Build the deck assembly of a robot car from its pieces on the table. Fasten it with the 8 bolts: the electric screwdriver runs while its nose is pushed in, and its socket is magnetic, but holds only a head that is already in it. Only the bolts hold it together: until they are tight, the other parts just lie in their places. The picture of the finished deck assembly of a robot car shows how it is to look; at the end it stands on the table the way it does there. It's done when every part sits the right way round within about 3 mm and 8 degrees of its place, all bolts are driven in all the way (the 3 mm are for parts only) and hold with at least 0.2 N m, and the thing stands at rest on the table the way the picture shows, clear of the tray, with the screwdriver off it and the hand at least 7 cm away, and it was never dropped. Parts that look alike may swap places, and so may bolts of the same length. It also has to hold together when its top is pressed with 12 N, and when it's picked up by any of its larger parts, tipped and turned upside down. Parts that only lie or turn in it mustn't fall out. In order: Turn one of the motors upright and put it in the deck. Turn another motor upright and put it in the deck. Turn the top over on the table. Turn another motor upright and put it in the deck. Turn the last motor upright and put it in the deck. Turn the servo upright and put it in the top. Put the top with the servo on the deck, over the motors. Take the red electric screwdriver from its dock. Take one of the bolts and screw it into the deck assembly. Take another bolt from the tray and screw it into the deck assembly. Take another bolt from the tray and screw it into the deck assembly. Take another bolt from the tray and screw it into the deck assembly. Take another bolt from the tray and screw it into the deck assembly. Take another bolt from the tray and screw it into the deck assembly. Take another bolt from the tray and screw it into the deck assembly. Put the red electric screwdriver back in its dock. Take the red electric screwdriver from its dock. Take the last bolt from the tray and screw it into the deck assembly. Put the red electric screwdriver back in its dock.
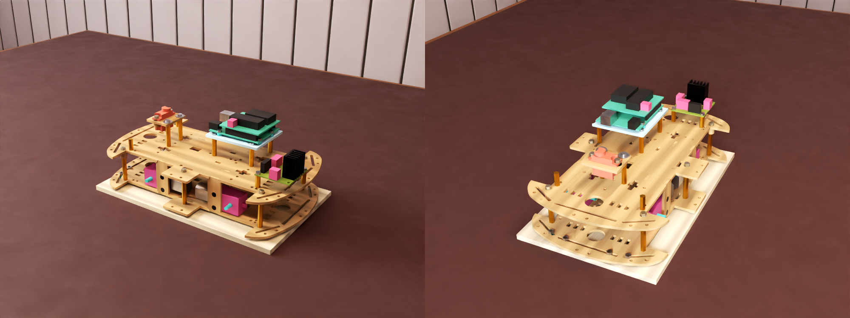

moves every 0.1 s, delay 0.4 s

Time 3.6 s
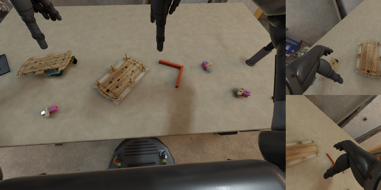C564 R510549326500600500493500600096t515488623i521606624m504606625r487607622l472604602e584533311 L438549325501600499507499400096t515512623i521394624m504394625r487393622l472396602e383550279 E496554

R501499499 L501499499
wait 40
R501498499 L501498499
R501493498e502490496 L501492498
R501484497501500500500e505479492 L501484497501500500500
R501475497e506469488 L501475496e503481495
R501471497e506465487 L501471497e505478495
R501469499e506462486 L501468499e506473494
R501468500e505461486 L501468500e506471493
R501468500e504462487 L501468501e506471493
R501471500e503466489 L501471501e507475493
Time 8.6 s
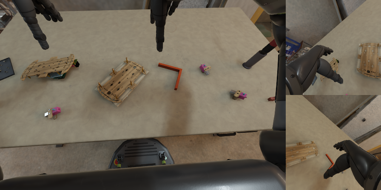C562 R510549328500600501493499600096t515488623i521606624m504606625r487607622l472604602e585530311 L438549327501600500507500400096t515512623i521394624m504394625r487393622l472396602e383550281 E496554

R501476500e503472492 L501476500e507480494
R500482500e502479495 L501482500e507486495
R500491501 L501490500
L500497500499500500500
R501500500499500500500 L500500500
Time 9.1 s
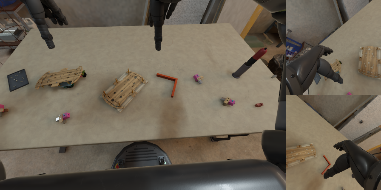C559 R509548336500600501493499600096t515488623i521606624m504606625r487607622l472604602e587525312 L437547335501600500508500400096t515512623i521394624m504394625r487393622l472396602e385551286 E496554

hold
hold
hold
hold
E501500
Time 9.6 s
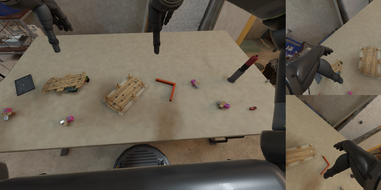C557 R509551339500600500493500600096t515488623i521606624m504606625r487607622l472604602e587527314 L437550338501600499508499400096t515512623i521394624m504394625r487393622l472396602e386554289 E496554

E508501
E516502
E517502
hold
hold
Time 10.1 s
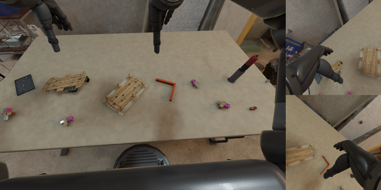C557 R509550339500600500493500600096t515488623i521606624m504606625r487607622l472604602e587527314 L437550338501600499508499400096t515512623i521394624m504394625r487393622l472396602e386554289 E496554

hold
hold
hold
hold
hold
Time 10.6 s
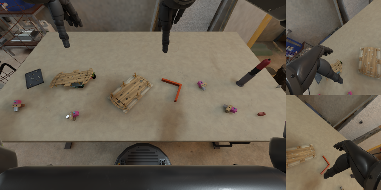C558 R516550338500600500500500600096t515488623i521606624m504606625r487607622l472604602e592527308 L444550342501600499501499400096t515512623i521394624m504394625r487393622l472396602e390554296 E500555

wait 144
Rm500497500
Ri498500500m500480498r500487501l500497502
Ri496500500m501453483r500460494l502476507
Ri495500500m502446459r502440468l506444494
Rm502463455r503452451l507441464
Ri498500500m501487470r502479456l504465454
Rr501496477l501494469
Rm500500496l500501487
Rl500501496
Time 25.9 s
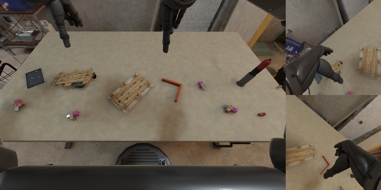C558 R516550338500600500500500600078t515488623i517606624m505557605r487561612l474573609e592527308 L444550342501600499501499400096t515512623i521394624m504394625r487393622l472396602e390554296 E500555

Rr500500498
Rl501500499 L496499497501501500500e494498494
L487499492501503501500e483495484
L476499488500505501500e471492471
L466499485500507500500e465490459
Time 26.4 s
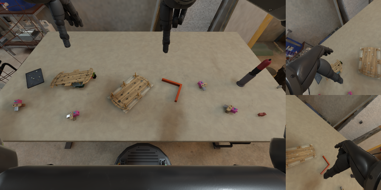C558 R516550338500600500500500600072t515488623i515606624m506544574r490540567l478539561e592527308 L444550342501600499501499400096t515512623i521394624m504394625r487393622l472396602e390554296 E500555

L461498483500508499500e463490450
L459499483500508500500
L463500485500507500500
L473499488500505500500
L484498491500503500500
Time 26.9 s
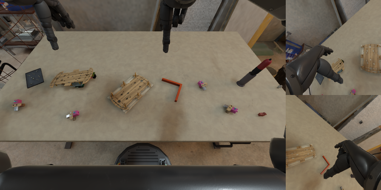C558 R516550338500600500500500600072t515488623i515606624m506544574r490540566l479539560e592527308 L435550338500600500494500400096t515512623i521394624m504394625r487393622l472396602e380551286 E500555

hold
hold
hold
hold
hold
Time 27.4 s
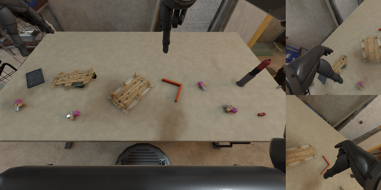C558 R516550339500600500500500600072t515488623i515606624m506544574r490540566l479539560e592527308 L419550332500600500484500401096t515512623i521394624m504394625r487393622l472396602e370550267 E500555

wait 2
R501501498499500501500
R499503497497500503500
R498505495495499504500
R497507494493499506500e504504499
R495508492491499508500
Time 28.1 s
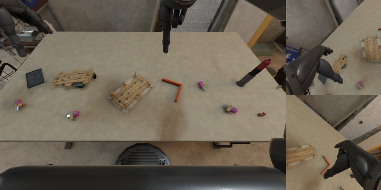C558 R516550339500600500500500600072t515488623i515606624m506544574r490540566l479539560e592527308 L418550332500600500484500401096t515512623i521394624m504394625r487393622l472396602e370550267 E500555

R494509490489500510500e507505498
R492510487486500512500e508507498 Le499500498
R491509485484500513500e508507497
R490509484481501515500e509511498 Le500503502
R488504483480502518500e510511496
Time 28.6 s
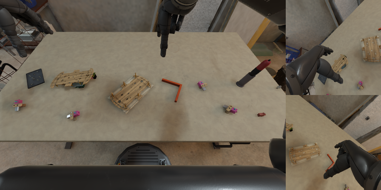C558 R514554336492599490498510599072t515488623i515606624m506544574r490540566l479539560e594530308 L419550332500600500484500401096t515512623i521394624m504394625r487393622l472396602e370550267 E500555

R487503481478503519500e511514496 Le500503501
R487495481476505521500e512512495
R487493482473506523500e513516495 Le500505503
R488484485471508525500e514515493
R489477489469510526500e514515492
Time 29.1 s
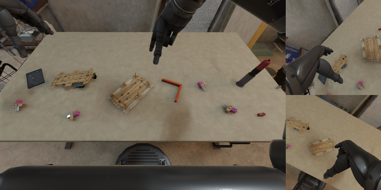C558 R507559328469587462494538592072t515488623i515606624m506544574r490540566l479539560e598535307 L418551332500600499484499401096t515512623i521394624m504394625r487393622l472396602e369550266 E500555

R492472495467512526500e514516491
R495468503465514527500e515517490 Le500502500
R500463512462516528500e515517489
R507462522461517528500e516517488
R515459534459519529500e516516486
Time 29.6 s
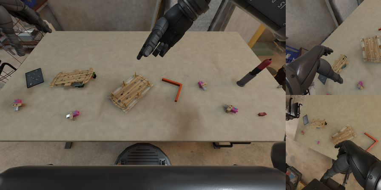C558 R499550319435542436481572567072t515488623i515606624m506544574r490540566l479539560e604541303 L418550332500600500484500401096t515512623i521394624m504394625r487393622l472396602e369549266 E500555

R523463544458521528500
R533468554456522528500e516516484
R542479562454523528500e516515483
R552490568453523528500e516514482
R560502570453523527500
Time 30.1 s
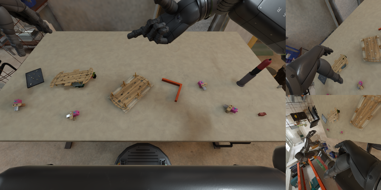C558 R499530328417466456454586521072t515488623i515606624m506544574r490540566l479539560e612549298 L418550332500600499484499401096t515512623i521394624m504394625r487393622l472396602e369549266 E500555

R569517571452524527500e515513480
R575531566451524528500
R578544558452524527500e513509479
R581553550452523528500
R583556541453524529500
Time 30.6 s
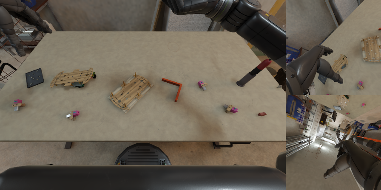C558 R522519363442426534419556486072t515488623i515606624m506544574r490540566l479539560e619556290 L418550332500600499484499401096t515512623i521394624m504394625r487393622l472396602e369549266 E500555

R581556530455523531500
R579552520456523533500e508502486
R572548509458522534500
R563543499460520535500e505502490
R553539491463518536500
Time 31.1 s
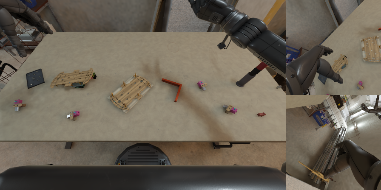C558 R563544394499472596400501499072t515488623i515606624m506544574r490540566l479539560e626561280 L418550332500600500484500401096t515512623i521394624m504394625r487393622l472396602e369550266 E500555

R541535483465515536500e504501491
R530529477467513535500
R520522473470511534500
R513516471472508532500e504501493
R507510471474506531500
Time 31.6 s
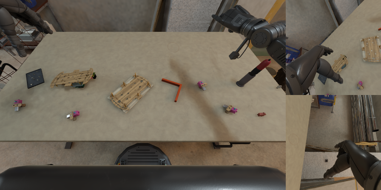C558 R598571398526551582421462548072t515488623i515606624m506544574r490540566l479539560e629561274 L418550332500600500484500401096t515512623i521394624m504394625r487393622l472396602e369550266 E500555

R502504471477504529500
R499496472480503527500
R497493473482501525500
R496490475484500523500
R496488477486499521500
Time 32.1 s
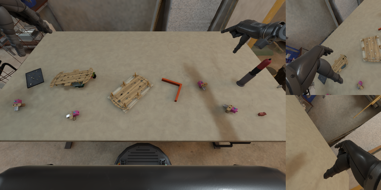C558 R607583383492591540457461581072t515488623i515606624m506544574r490540566l479539560e631561270 L418549331500600499484499401096t515512623i521394624m504394625r487393622l472396602e369549267 E500555

R496487479488498518500
R497486481490498516500
R498488484492498513500
R499489487493498511500
R498491490495498508500
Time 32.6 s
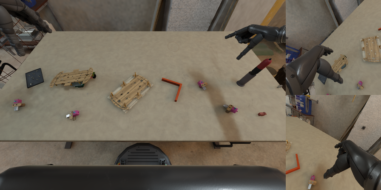C558 R604580369453588512473473593072t515488623i515606624m506544574r490540566l479539560e632560266 L418549332500600500484500401096t515512623i521394624m504394625r487393622l472396602e369549267 E500555

R499493493497498505500
R499496496498499503500
hold
hold
hold
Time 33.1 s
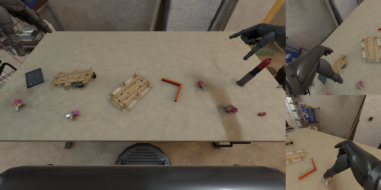C558 R603573361435576498475481595072t515488623i515606624m506544574r490540566l479539560e633559265 L418549332500600500484500401096t515512623i521394624m504394625r487393622l472396602e369549267 E500555

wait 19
R500505499t500503501i500497501
R500515500t500508502i500493502m500500498r500501498l500500498
R500528500t500515504i500486504m500500497r500500497l500500497
R500539499t500499500i500501500m500500501r500500501l500500501
R500545499t500497499i500503499l500500502
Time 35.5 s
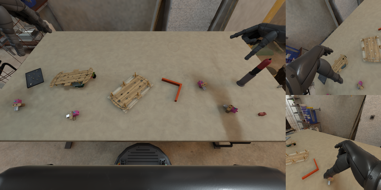C558 R603573360433574497475482595072t515488623i515606624m506544574r490540566l479539560e633559265 L418549332500600500484500401096t515512623i521394624m504394625r487393622l472396602e369549267 E500555

R500547499
R500547500
R499547500t500507502i500495501m500500499r500500499l500500499
R498548500t500518503i500485502m500500497r500500497l501500497
R499548500t501532502i501472501
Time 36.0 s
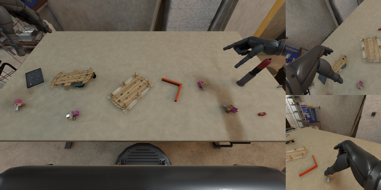C558 R603588360433574496475482595063t515493625i515599626m506544574r490540565l479539560e633564263 L418549332500600500484500401096t515512623i521394624m504394625r487393622l472396602e369549267 E500555

R500547500t501528500i501477499m500500497r500500497l501500497
R500546500t502529494i502477494m500500497r500500497l501500497
R499540499t501514495i501492495r500500498l500500499
R499531499t499492499i499512499m500500501r500500501l500500501
R500517499t498469502i497534502m500499504r500500502l500500503
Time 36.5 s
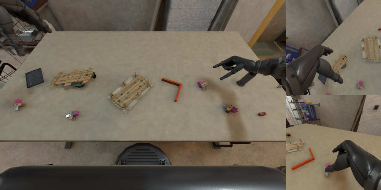C558 R603613360433574496475482595033t515512628i516576629m506544572r490540564l479539558e630574265 L418549332500600500484500401096t515512623i521394624m504394625r487393622l472396602e369549267 E500555

R500507499t499466501i498534501r500500502l500500503
Rm500500502r500500502
Rm500501502r500500502l500500502
Rl500500501
Rm500500501r500500502
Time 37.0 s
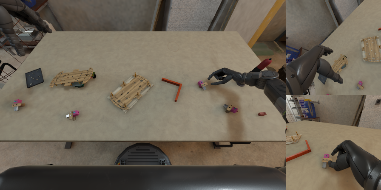C558 R603631360433574496475482595021t516522625i516573627m506543571r490540562l479539557e625583268 L418549332500600500484500401096t515512623i521394624m504394625r487393622l472396602e369549266 E500555

hold
hold
hold
R500499500
hold
hold
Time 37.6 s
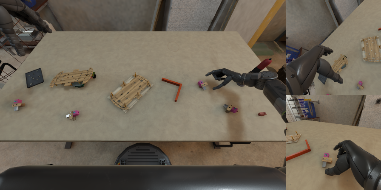C558 R603632360433574496475482595054t515499624i515594626m506544575r490540566l479539560e624583268 L418549332500600500484500401096t515512623i521394624m504394625r487393622l472396602e369549267 E500555

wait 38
R499499500
R493504500500496500500
R486509501500492500500
R483512501500492500500e489505515
R485512501500495500500
R488512499
R490511497500499500500
R494507497
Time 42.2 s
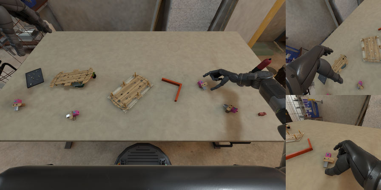C558 R599634361433574492469482593054t515499624i515594626m506544575r490540566l479539560e622584271 L418549332500600500484500401096t515512623i521394624m504394625r487393622l472396602e369549267 E500555

hold
Rt499500500
hold
hold
hold
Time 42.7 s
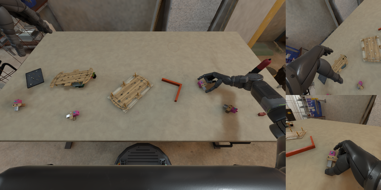C558 R595640360433574490465482592054t516499624i515594626m506544575r490540566l479539560e620587273 L418550332500600500484500401096t515512623i521394624m504394625r487393622l472396602e369549266 E500555

Rt499505500i500497500
Rt499506500i500496500
hold
Rt500506500i500496500
Rt500505500i500496500
Rt500505500
Rt499500500i500496500
Rt500502500i500498500
Rt500510500i500492500m500500498r500501498l500500499
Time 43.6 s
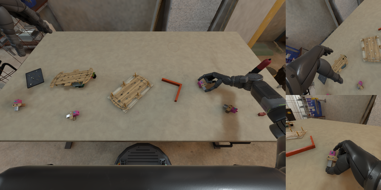C558 R595640360434574490465482592045t515506624i515588626m506544575r490540566l479539560e620587273 L418550332500600500484500401096t515512623i521394624m504394625r487393622l472396602e369549266 E500555

Rt501517499i501486499m500500497r500500497l501500497
Rt501518499i501484499m500500497
Rt501518498i501483498m500500497r500500497l501501497
Rt501519498i501483498m500500497r500500497
Rm500500497r500500497l500500498
Rm500500497r499500497l500500498
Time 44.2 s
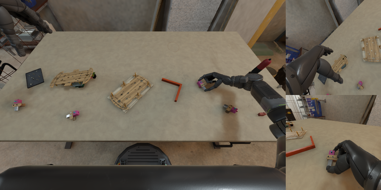C558 R595640360433574490466482592038t515511624i515584626m506544573r491540564l479539558e620587273 L418550332500600500484500401096t515512623i521394624m504394625r487393622l472396602e369549266 E500555

Rm500500497l500500498
Rm500500497r500501497l500501498
R500496500502500497500m500500497l500501498
R499490500504500492500
R498487499507500486500m500501498r499501499l500501499
R496489498509500481500l500501499
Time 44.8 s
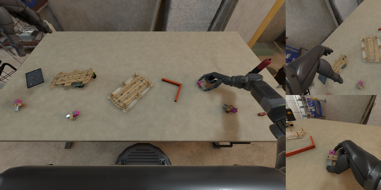C558 R595640360433574490465482592037t515511625i515583625m506544566r490540559l479540553e620587273 L418550332500600500484500401096t515512623i521394624m504394625r487393622l472396602e369549266 E500555

R496492497511500478500r500501499
R495493497511500477500r500502499
R495495497511500477500
R495494498511500477500
R495495498511500478500
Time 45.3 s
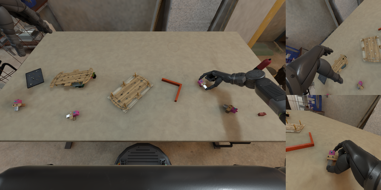C558 R594637360451587498461480590038t515511625i515583625m506545563r490541557l478542551e625582267 L418550332500600500484499401096t515512623i521394624m504394625r487393622l472396602e369549266 E500555

R495495498511500478500
R495498497511499479500
R496499497510499480500
R496502497510500480500
R496502498511500479500
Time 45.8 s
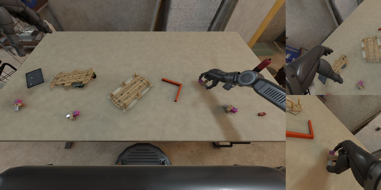C558 R593636360489598516453480586038t515511625i515583625m506545563r490543556l478542551e632573260 L418550332500600500484500401096t515512623i521394624m504394625r487393622l472396602e369549267 E500555

R496503498511500477500
R497504498511500477500
R497505498512500476500
R497506499512500476500
R496506499511500478500
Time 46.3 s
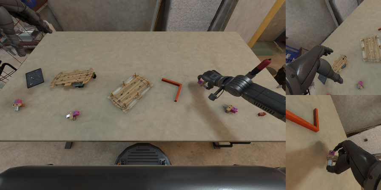C558 R592636359523591534445483582038t515511625i515583625m506545563r490543556l478542551e632573258 L418550332500600500484500401096t515512623i521394624m504394625r487393622l472396602e369549267 E500555

R498506499508500485500
R499507499504500492500
hold
hold
R500500500500500499500
